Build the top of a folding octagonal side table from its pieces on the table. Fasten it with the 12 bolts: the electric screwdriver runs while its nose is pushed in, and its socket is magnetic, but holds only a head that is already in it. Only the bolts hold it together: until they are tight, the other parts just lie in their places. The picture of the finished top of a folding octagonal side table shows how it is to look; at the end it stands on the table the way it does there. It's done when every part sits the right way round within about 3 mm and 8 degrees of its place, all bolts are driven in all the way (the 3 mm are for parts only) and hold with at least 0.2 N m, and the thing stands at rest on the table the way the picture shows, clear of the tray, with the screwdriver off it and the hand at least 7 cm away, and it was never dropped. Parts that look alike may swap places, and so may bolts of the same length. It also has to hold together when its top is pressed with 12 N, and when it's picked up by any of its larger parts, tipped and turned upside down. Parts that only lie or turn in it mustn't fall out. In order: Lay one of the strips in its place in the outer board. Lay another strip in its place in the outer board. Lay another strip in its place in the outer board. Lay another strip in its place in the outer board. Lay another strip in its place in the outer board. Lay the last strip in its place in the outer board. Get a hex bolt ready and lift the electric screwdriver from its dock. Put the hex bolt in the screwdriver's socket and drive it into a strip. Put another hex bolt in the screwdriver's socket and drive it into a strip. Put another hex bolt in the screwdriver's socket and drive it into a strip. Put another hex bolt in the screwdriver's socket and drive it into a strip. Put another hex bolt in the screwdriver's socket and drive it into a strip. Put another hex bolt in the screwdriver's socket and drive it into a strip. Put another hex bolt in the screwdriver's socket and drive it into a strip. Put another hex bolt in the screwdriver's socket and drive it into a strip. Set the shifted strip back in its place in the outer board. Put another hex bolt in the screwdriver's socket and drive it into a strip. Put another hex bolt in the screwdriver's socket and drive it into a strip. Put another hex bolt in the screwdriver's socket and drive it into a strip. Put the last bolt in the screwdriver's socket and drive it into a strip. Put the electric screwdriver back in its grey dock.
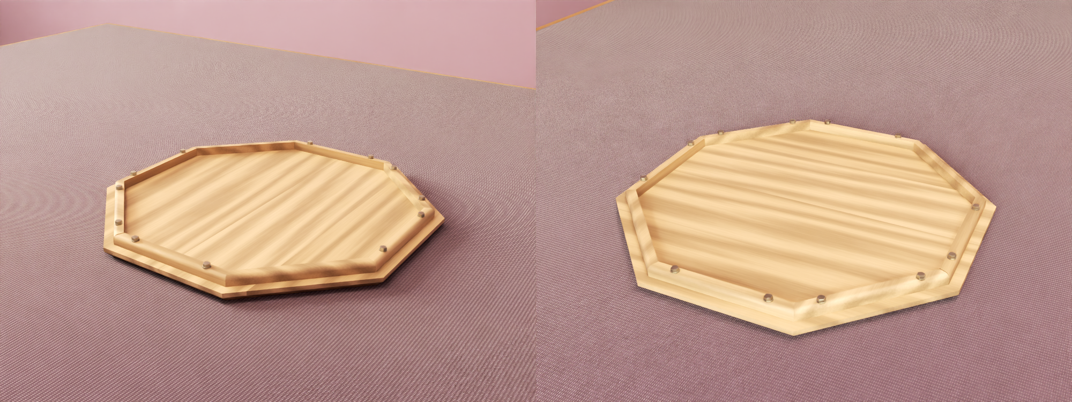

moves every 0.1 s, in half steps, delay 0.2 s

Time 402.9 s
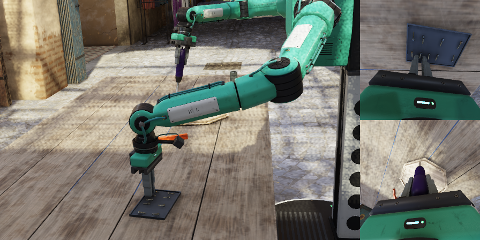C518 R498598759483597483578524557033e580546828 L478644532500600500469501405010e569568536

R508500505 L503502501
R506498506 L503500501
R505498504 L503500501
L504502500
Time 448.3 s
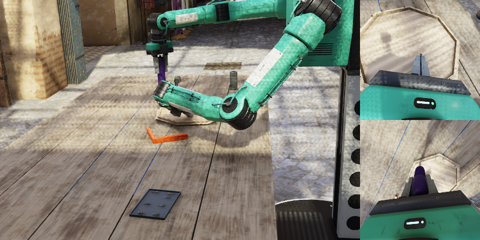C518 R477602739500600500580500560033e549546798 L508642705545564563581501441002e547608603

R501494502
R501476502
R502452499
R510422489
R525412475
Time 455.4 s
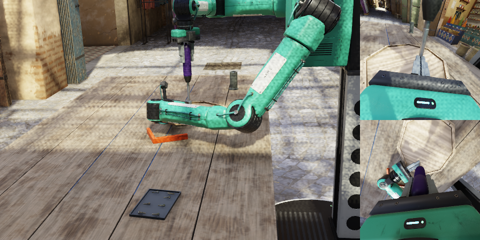C518 R506585704500600500580500560033e543538789 L507628704558512581581500442002e553614608

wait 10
R503498501 L502498499500500500514
hold
hold
L504498500
hold
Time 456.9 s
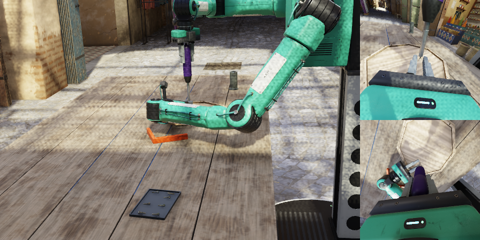C518 R506586704500600500580500559033e543538789 L507628704558512581581500442016e553614608

L501498497497500502500
L499498494493500507500
L493494485484500512500
L490492476474500519500
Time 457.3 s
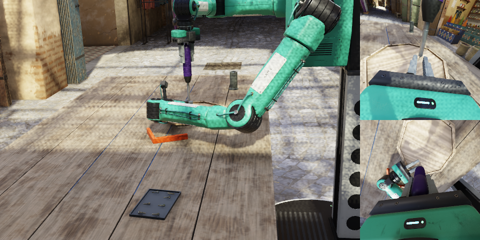C518 R506585704500600500580500559033e543538789 L507628704557516580581500442016e552614607

R498496504 L483490454466502528500e467460447
R493496511498500501500 L478490431460504539500
R484498524496502500500 L477494413464506541500
R473500536493502500500 L480498404473508536500
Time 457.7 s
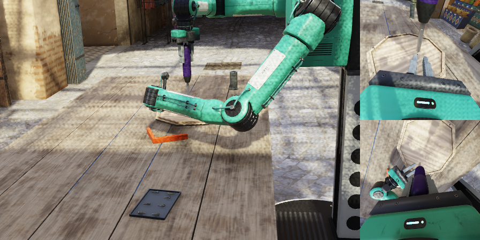C518 R505585705500600499580500560033e543538790 L503627694552546572580503441016e547606596

R461502550491500501500 L480498399480510532500
R450504564489500502500 L478496396485512528500
R444506570488500500500 L481496397490514525500
R443510571487500501500 L483498397490516522494
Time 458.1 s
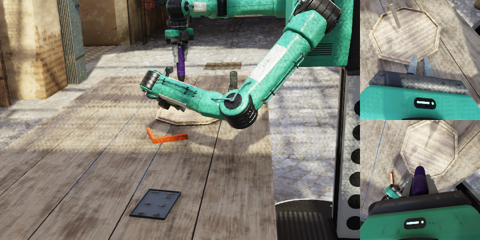C518 R497587715500600493581504559033e548540797 L498626672542569559574512434016e546599580

R444510573487500501500 L486500398492516521500
R446510572487500501500 L486502398494516520500
R451512566488500500500 L487504395494516520500
R454512559491500501500 L487504395495516519500
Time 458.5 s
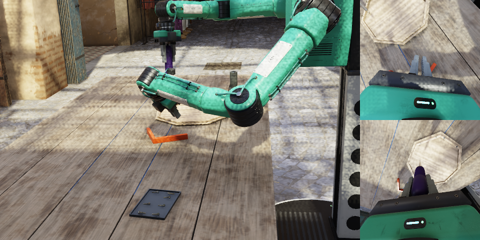C518 R484590731500598482581510558033e552544803 L494627650536578551563519425009e550593567

R463514547494500501500 L487502395494518518500
R473516533494500501500 L487498395493518519500e515464456
R484514519 L484498399493518519500
R492510510 L484502402493518516500
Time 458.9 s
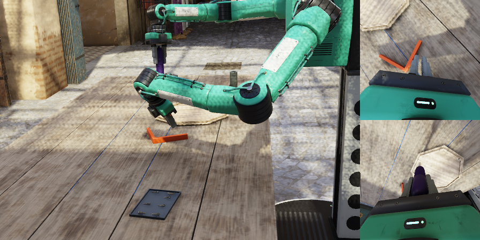C518 R476593741500597477581513558033e553546804 L491628630531584544552524418009e554588559

R498504501 L483504405493518516500
L483502400492518517500
R503496501 L486500398492518517500
L491498398492518517500
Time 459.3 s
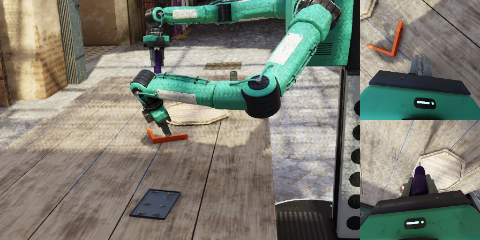C518 R473596742500597476581514558033e553547804 L487629605525590535535525410009e559580548

L491498398491520515500
L488500397491520515500
L486502398491520515500
L487502400490520514500
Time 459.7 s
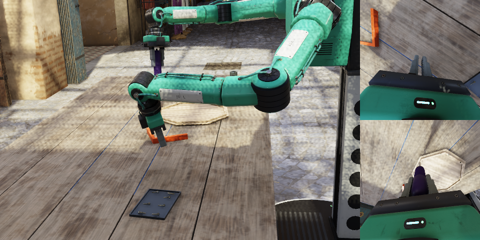C518 R473596742500597476581514558033e553547804 L484629583518595526518523404009e564574541

L488502401490520514500
L489502403490520514500e508478486
L489502403489520512500
L486502402489518512500
